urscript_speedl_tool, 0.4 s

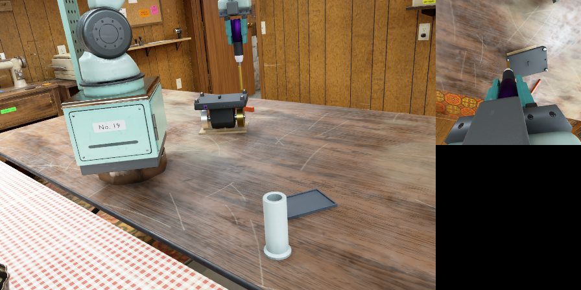R 53 100 1203, 0 100 0, -97 0 25, 35. Camera 408, -4 35 94, 99 10 0

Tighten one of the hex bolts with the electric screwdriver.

speedl(in_tool([0.002, 0.000, 0.024, 0.00, 0.00, 0.00]), a=5)
rq_move(255)
